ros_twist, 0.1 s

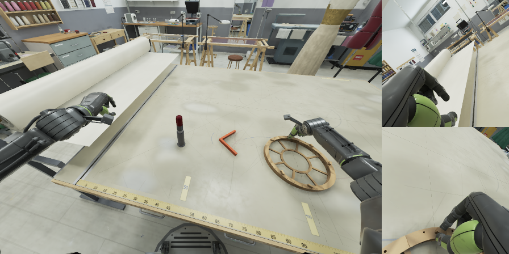R 591 -583 796, 9 0 -100, 75 -66 7, 0, tips 16 39 124, 16 56 125, 6 44 67, -10 41 59, -21 41 54. L 533 326 1038, 57 3 -82, -82 -4 -57, 10, tips 15 -29 124, 15 -64 125, 7 -44 74, -10 -41 66, -22 -39 59. Base. Head 0 45. Camera 103 -1 1365, 71 0 -71, 0 -100 0

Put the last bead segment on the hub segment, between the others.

right_twist: {linear: {x: -0.006, y: 0.002, z: -0.004}, angular: {x: 0.00, y: 0.00, z: 0.00}}
right_gripper: {position: 0.000}
right_thumb: {thumb_x: 0.000, thumb_y: 0.000, thumb_z: 0.000}
right_index: {index_x: 0.000, index_y: 0.000, index_z: 0.000}
right_middle: {middle_x: 0.000, middle_y: 0.000, middle_z: 0.000}
right_ring: {ring_x: 0.000, ring_y: 0.000, ring_z: 0.000}
right_little: {little_x: 0.000, little_y: 0.000, little_z: 0.000}
left_twist: {linear: {x: 0.000, y: 0.000, z: 0.000}, angular: {x: 0.00, y: 0.00, z: 0.00}}
left_gripper: {position: 0.010}
left_thumb: {thumb_x: 0.000, thumb_y: 0.000, thumb_z: 0.000}
left_index: {index_x: 0.000, index_y: 0.000, index_z: 0.000}
left_middle: {middle_x: 0.000, middle_y: 0.000, middle_z: 0.000}
left_ring: {ring_x: 0.000, ring_y: 0.000, ring_z: 0.000}
left_little: {little_x: 0.000, little_y: 0.000, little_z: 0.000}
cmd_vel: {linear: {x: 0.000, y: 0.000}, angular: {z: 0.00}}
head: {pan: 0.00, tilt: 0.00}
